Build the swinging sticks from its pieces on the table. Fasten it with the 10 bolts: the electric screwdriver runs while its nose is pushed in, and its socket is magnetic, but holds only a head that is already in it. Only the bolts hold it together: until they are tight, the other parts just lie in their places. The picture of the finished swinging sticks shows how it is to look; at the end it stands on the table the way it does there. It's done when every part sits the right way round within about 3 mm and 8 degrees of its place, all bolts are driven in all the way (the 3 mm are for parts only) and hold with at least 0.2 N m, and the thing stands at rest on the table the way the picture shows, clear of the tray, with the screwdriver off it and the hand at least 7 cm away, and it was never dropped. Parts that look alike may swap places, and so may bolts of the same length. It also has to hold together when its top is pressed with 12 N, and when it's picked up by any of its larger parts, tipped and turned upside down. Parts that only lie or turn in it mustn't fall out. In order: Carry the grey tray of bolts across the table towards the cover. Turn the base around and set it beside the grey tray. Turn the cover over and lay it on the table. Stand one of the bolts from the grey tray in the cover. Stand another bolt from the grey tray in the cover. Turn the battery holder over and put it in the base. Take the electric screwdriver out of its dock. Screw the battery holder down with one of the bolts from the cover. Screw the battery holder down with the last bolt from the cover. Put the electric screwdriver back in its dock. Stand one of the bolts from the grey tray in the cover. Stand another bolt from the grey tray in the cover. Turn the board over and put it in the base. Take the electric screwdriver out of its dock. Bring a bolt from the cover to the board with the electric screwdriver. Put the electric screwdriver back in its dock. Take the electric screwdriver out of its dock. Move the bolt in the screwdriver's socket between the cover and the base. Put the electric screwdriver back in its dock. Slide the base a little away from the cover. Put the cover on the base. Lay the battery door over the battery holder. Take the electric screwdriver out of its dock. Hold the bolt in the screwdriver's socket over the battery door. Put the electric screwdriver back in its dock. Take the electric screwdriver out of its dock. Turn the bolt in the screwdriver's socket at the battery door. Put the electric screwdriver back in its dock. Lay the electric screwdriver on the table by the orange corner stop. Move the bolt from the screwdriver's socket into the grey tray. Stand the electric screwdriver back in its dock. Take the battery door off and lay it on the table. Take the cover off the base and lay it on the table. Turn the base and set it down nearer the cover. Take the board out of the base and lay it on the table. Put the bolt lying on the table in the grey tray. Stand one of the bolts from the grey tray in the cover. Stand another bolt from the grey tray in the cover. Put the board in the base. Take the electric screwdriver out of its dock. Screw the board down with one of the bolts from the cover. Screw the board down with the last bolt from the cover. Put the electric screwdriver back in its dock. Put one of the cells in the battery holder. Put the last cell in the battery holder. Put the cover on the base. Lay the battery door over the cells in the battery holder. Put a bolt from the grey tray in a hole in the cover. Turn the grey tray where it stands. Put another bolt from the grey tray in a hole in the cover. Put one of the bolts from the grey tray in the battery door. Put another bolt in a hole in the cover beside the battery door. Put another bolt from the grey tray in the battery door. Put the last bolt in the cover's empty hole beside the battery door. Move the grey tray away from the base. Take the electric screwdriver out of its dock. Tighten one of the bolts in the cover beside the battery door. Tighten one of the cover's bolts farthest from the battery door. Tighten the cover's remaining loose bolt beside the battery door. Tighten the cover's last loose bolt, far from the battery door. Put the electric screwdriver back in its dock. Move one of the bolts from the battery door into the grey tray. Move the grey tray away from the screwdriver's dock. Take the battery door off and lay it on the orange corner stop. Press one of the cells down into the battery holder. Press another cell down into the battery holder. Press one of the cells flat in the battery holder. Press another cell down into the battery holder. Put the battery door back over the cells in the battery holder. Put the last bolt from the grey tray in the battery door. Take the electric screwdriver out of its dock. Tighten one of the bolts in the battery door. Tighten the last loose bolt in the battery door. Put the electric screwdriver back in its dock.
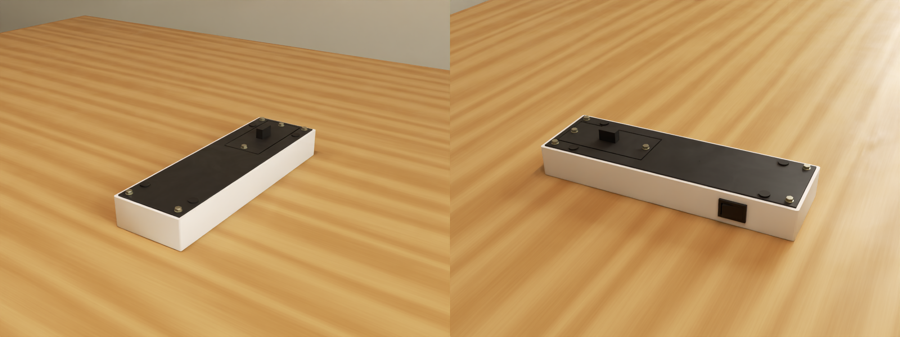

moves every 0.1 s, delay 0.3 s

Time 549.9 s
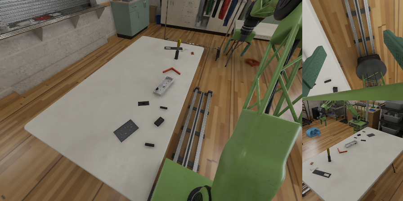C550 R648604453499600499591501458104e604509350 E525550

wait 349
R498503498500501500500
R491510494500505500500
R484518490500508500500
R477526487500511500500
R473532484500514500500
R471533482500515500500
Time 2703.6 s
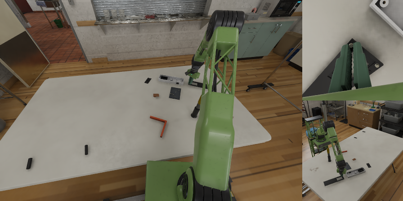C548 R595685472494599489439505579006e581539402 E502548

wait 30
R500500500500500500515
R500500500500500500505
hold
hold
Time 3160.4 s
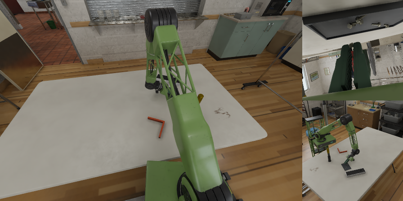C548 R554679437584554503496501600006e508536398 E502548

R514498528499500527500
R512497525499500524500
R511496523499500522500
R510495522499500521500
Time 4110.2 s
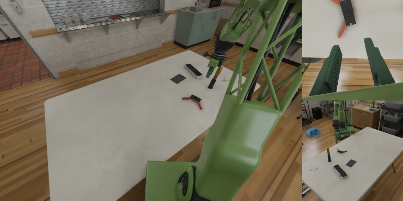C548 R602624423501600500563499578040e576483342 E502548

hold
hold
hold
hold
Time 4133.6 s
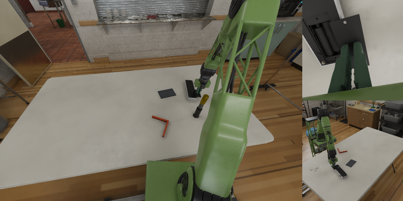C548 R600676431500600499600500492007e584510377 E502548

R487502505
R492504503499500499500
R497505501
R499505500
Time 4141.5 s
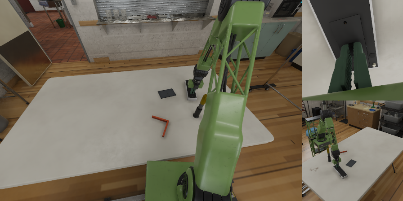C548 R589681435500600501600500491007e577513382 E502548

hold
hold
hold
hold
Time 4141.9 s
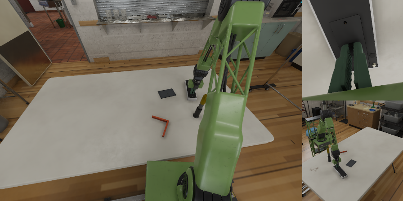C548 R589681435500600501600500491007e577513382 E502548

hold
hold
hold
hold
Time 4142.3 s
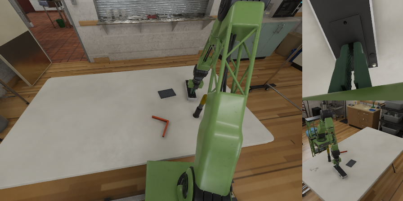C548 R589681435500600501600500491007e577513382 E502548

hold
hold
hold
hold
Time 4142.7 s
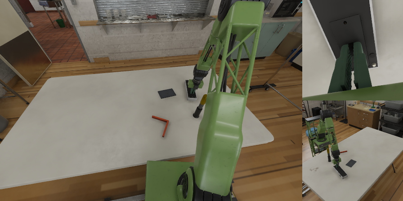C548 R589681435500600501600500491007e577513382 E502548

hold
hold
hold
hold
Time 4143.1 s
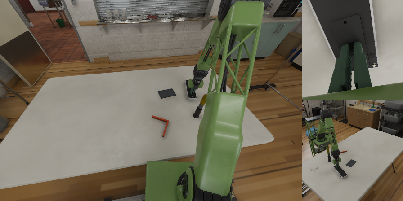C548 R589681435500600501600500491007e577513382 E502548

hold
hold
hold
hold
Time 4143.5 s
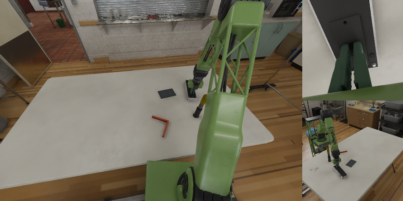C548 R589681435500600501600500491007e577513382 E502548

hold
hold
hold
hold
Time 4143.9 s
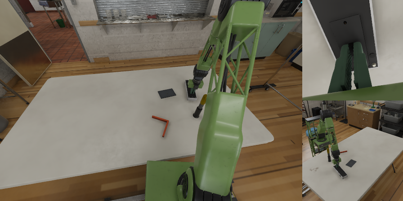C548 R589681435500600501600500491007e577513382 E502548

hold
hold
hold
hold
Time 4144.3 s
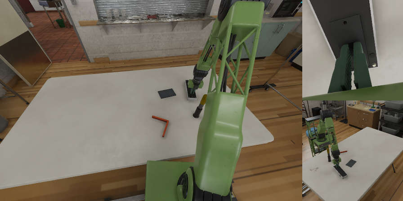C548 R589681435500600501600500491007e577513382 E502548

hold
hold
R500500500
R500499499
hold
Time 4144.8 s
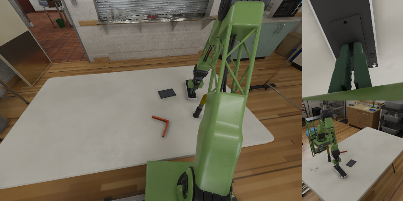C548 R589681435500600501600500491007e577513382 E502548

R500500499
hold
R500500499
hold
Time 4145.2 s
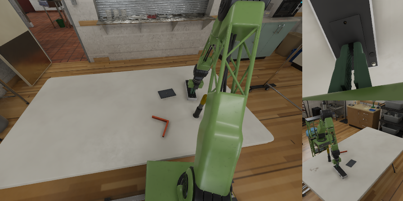C548 R589680435500600500600500491007e577513382 E502548

hold
hold
hold
hold
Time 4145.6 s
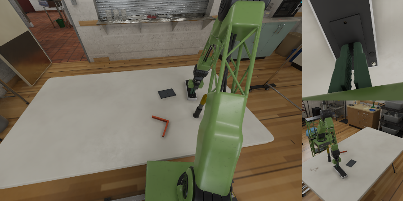C548 R589680434500600500600500491007e577513382 E502548

hold
hold
hold
hold
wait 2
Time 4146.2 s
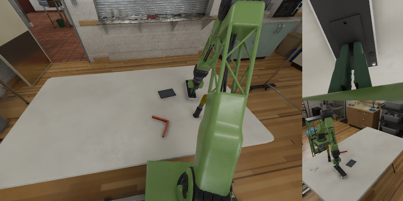C548 R589680434500600500600500491007e577513382 E502548

hold
R500501500
hold
R500501500
R500501500
R500502501
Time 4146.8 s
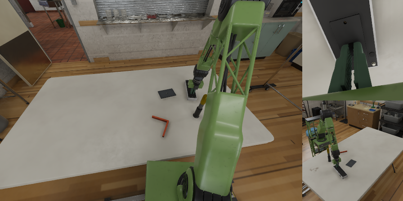C548 R589681434500600500600500491007e577513382 E502548

hold
hold
hold
hold
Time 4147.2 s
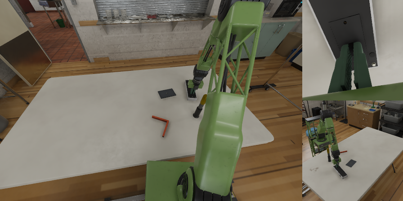C548 R589681434500600500600500491007e577514382 E502548

hold
hold
hold
hold
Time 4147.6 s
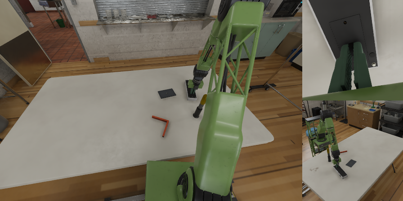C548 R589681434500600500600500491007e577514383 E502548

hold
hold
hold
hold
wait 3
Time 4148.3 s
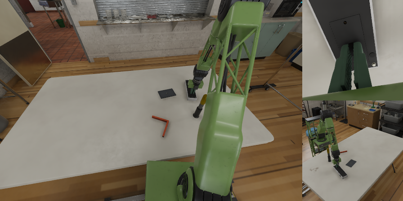C548 R589681434500600500600500491007e577514383 E502548

hold
hold
hold
hold
hold
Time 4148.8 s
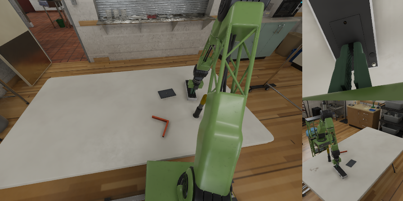C548 R589681434500600500600500491007e577514383 E502548

hold
hold
hold
hold
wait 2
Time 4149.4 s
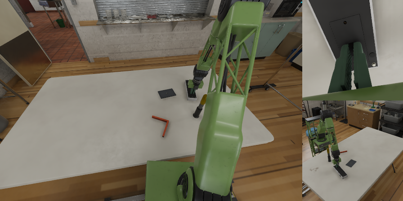C548 R589681434500600500600500491007e577514383 E502548

hold
hold
hold
hold
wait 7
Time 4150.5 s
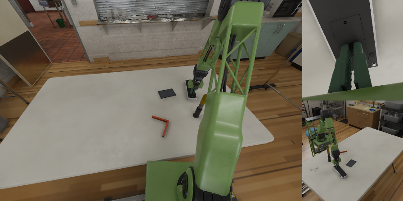C548 R589681434500600500600500491007e577514383 E502548

hold
hold
hold
hold
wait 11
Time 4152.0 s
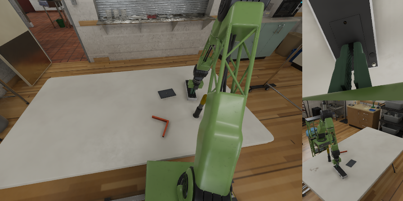C548 R589681434500600500600500491007e577514383 E502548

hold
hold
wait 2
R500500500
hold
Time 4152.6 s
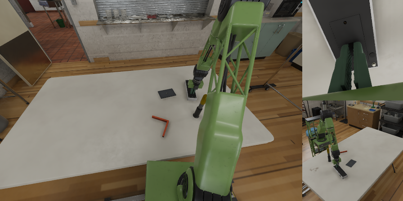C548 R589681434500600500600500491007e577514383 E502548

hold
hold
hold
hold
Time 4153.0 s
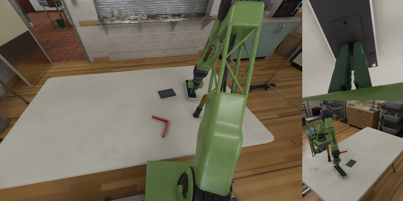C548 R589681434500600500600500491007e577514382 E502548

hold
R500500500500500500515
R500500500500500500509
hold
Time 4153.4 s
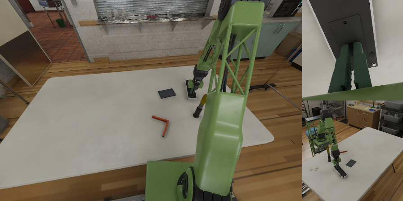C548 R589681434500600500600500491007e577514382 E502548

hold
hold
R500497500
R500493500
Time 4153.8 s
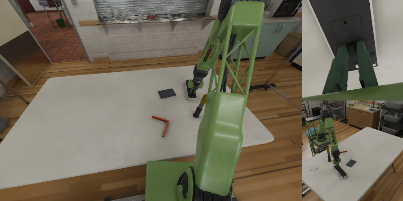C548 R589681434500600500600500491016e577514382 E502548

R500489499
R500488497500500500508
R499488495
R499488494
R499491494
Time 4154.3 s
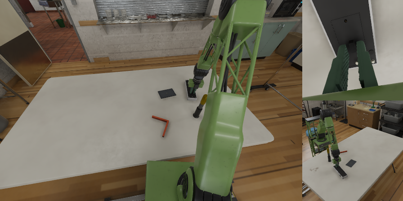C548 R589678434500600500600500491016e577512380 E502548

R500494496
hold
hold
hold
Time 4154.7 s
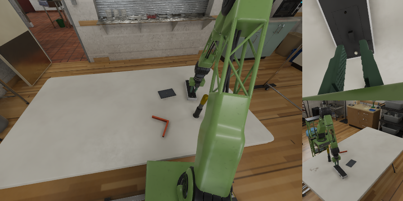C548 R589673432500600500600500491024e576508376 E502548

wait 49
R497500501501504501500
R493501503503510503500
R489502504505514505500
R486503504506517507500
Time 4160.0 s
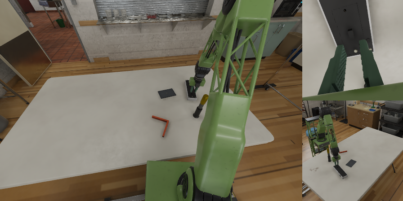C548 R589673431500600500600500491024e576507376 E502548

R485503505506519508500
R486503505505518508500
R486502504504516508500
R486502504503515508500
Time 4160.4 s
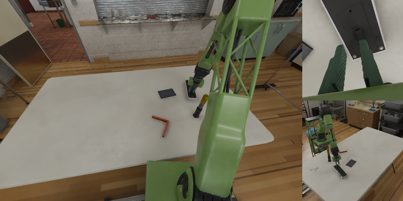C548 R584673433493599508596508472024e576507376 E502548

R487502504503514508500
R487502504503514508500
R487501503503514508500
R487502503503515509500
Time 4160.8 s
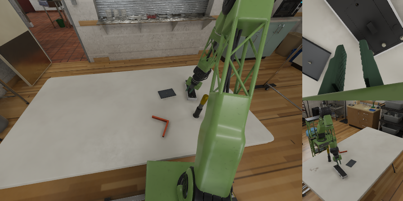C548 R578674435485597516583521449024e576507376 E502548

R485502504503516511500
R483501505502517512500
R481502505502519513500
R479502506502521515500
